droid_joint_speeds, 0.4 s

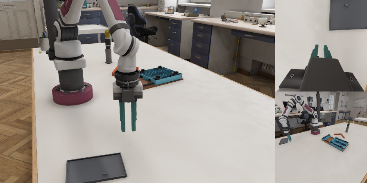R joints 76 42 98 -12 46 19, 105 -417 815, 0 -1 -100, -96 28 -1, 19. Camera -106 -1009 1186, 35 86 -38, 93 -38 0

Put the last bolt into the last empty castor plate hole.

[0.39, 0.42, -0.84, -0.13, 0.52, -0.39, 0.76]
